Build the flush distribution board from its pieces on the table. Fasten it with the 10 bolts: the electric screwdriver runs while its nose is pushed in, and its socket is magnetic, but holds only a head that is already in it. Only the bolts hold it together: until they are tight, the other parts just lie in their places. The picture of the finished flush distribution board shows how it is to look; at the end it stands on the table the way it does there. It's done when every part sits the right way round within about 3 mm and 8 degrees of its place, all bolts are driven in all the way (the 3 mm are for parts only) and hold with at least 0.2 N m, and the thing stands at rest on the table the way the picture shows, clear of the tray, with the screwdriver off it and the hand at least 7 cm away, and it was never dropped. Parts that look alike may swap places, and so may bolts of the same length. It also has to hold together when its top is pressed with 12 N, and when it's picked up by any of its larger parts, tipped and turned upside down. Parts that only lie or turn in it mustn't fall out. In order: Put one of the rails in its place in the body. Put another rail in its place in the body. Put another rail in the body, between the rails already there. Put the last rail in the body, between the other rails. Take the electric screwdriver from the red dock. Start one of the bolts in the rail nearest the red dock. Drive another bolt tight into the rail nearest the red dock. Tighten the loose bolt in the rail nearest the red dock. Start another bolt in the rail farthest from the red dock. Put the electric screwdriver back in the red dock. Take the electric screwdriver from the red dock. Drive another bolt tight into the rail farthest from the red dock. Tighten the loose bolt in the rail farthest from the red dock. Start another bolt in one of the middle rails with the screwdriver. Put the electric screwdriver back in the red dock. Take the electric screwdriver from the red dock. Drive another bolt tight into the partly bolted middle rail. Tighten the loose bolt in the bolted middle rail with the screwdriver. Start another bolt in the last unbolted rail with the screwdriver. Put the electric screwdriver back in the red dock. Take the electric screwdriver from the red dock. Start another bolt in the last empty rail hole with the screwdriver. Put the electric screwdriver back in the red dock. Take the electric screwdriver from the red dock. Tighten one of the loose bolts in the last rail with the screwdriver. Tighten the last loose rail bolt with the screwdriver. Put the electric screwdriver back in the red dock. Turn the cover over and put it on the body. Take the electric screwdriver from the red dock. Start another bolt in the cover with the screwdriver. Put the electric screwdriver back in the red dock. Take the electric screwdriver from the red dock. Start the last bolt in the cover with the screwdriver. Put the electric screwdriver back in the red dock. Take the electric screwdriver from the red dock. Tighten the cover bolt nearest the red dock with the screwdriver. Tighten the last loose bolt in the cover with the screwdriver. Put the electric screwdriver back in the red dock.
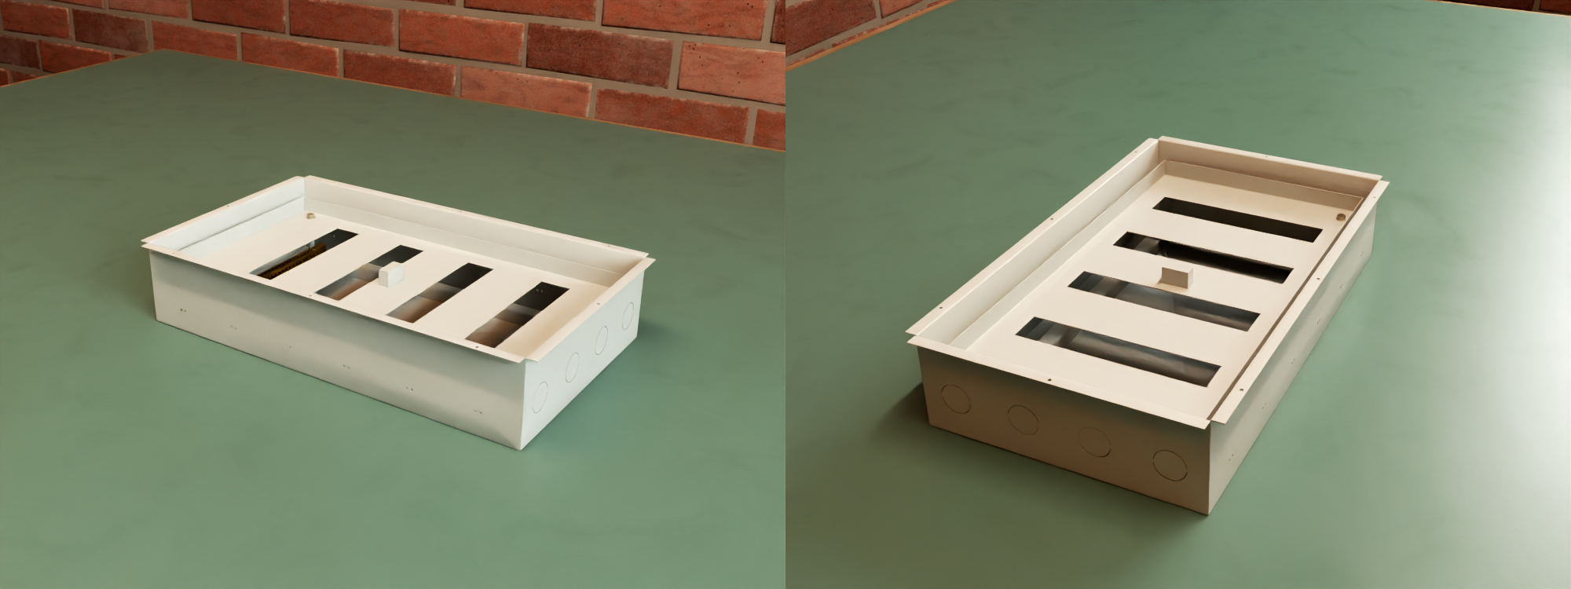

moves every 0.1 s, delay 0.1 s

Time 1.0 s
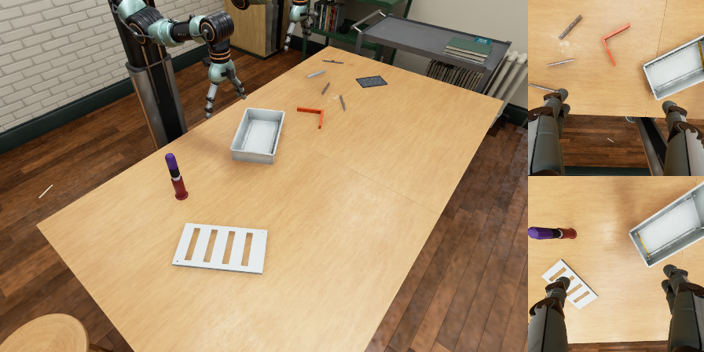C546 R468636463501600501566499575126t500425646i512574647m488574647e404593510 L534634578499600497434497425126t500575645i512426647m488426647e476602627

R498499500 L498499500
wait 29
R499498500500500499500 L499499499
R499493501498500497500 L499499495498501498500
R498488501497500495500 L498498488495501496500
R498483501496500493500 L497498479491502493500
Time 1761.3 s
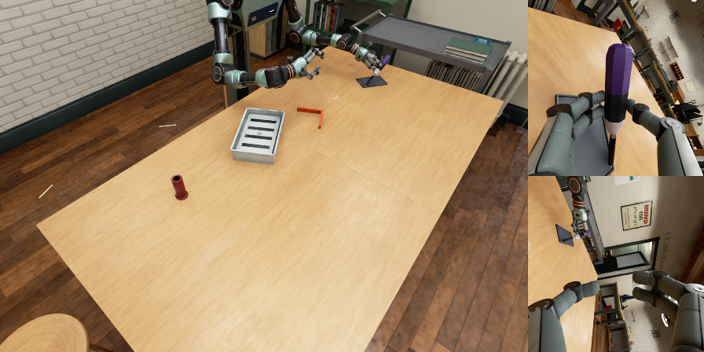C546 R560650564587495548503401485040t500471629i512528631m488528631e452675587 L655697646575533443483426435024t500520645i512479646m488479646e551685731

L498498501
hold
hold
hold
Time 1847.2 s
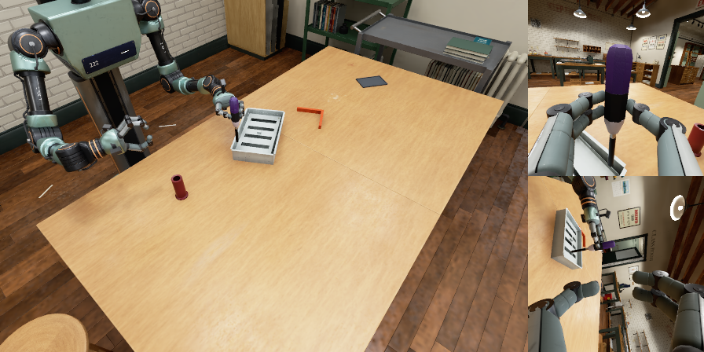C546 R407650447587495549503401485040t500471629i512528631m488528631e298675469 L470666491541499409409498459024t500520646i512479646m488479646e386687594

Li500520492
hold
hold
hold
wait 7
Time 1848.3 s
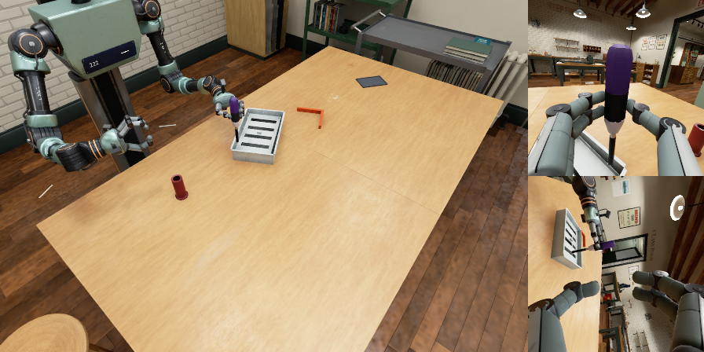C546 R407650447587495549503401485040t500471629i512528631m488528631e298675469 L470666491541499409409498459024t500520646i512479646m488479646e386687594

hold
hold
hold
hold
hold
hold
hold
hold
hold
hold
hold
hold
hold
hold
hold
Lm500517494
hold
hold
hold
hold
hold
hold
hold
hold
hold
hold
hold
hold
hold
hold
hold
Li500519493
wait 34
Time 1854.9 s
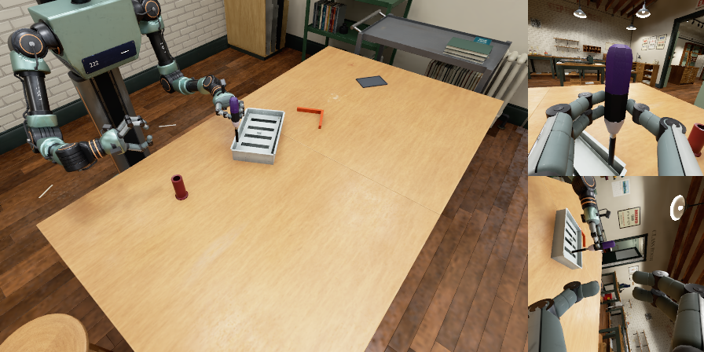C546 R407650447587495549503401485040t500471629i512528631m488528631e298675469 L470666491541499409409498459024t500520646i512479646m488479646e386687594

hold
hold
hold
hold
hold
hold
hold
hold
hold
hold
hold
hold
hold
hold
hold
hold
hold
hold
hold
hold
hold
hold
hold
Lm500518494
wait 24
Li500518494
hold
hold
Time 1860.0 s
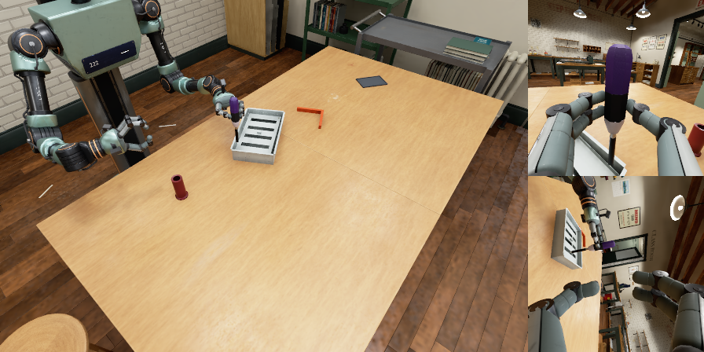C546 R407650447587495549503401485040t500471629i512528631m488528631e298675469 L470666491541499409409498459024t500520646i512479646m488479646e386687594

Li500519493
hold
hold
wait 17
Lm500518493
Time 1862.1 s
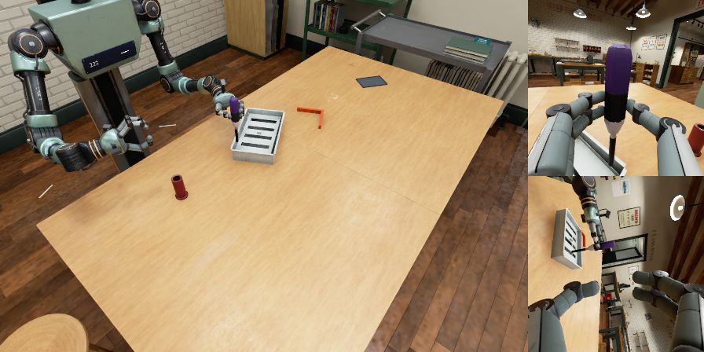C546 R407650447587495549503401485040t500471629i512528631m488528631e298675469 L470666491541499409409498459024t500520646i512479646m488479646e386687594

hold
hold
hold
hold
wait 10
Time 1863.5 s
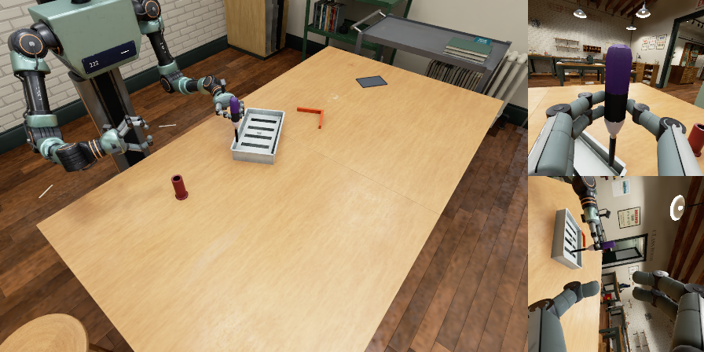C546 R407650447587495549503401485040t500471629i512528631m488528631e298675469 L470666491541499409409498459024t500520646i512479646m488479646e386687594

hold
hold
hold
hold
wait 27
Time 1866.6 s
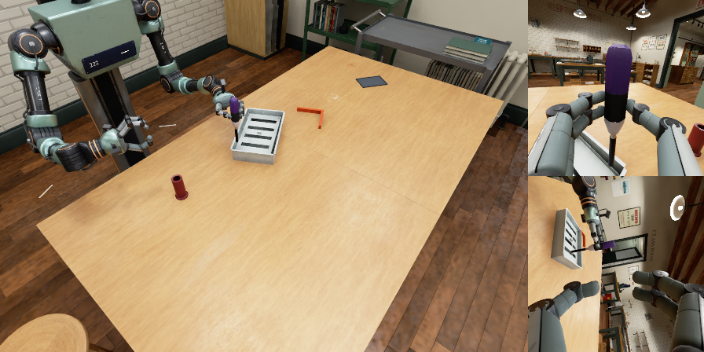C546 R407650447587495549503401485040t500471629i512528631m488528631e298675469 L470666491541499409409498459024t500520646i512479646m488479646e386687594

hold
hold
hold
hold
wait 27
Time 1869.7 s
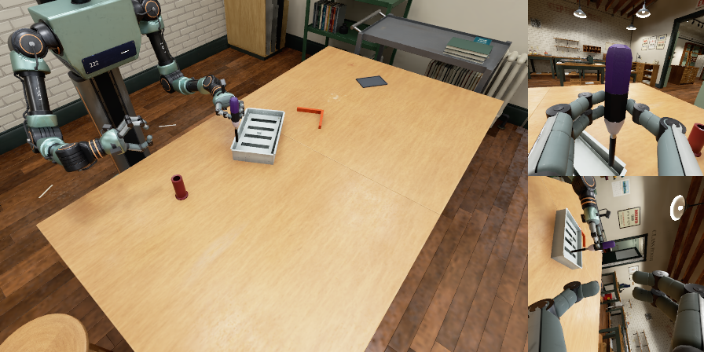C546 R407650447587495549503401485040t500471629i512528631m488528631e298675469 L470666491541499409409498459024t500520646i512479646m488479646e386687594

hold
hold
hold
hold
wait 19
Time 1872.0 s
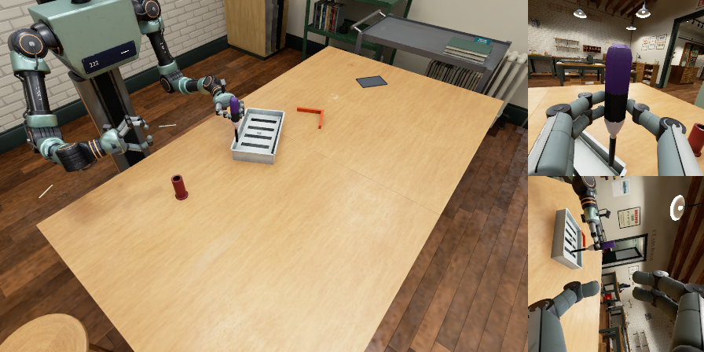C546 R407650447587495549503401485040t500471629i512528631m488528631e298675469 L470666491541499409409498459024t500520646i512479646m488479646e386687594

hold
hold
hold
hold
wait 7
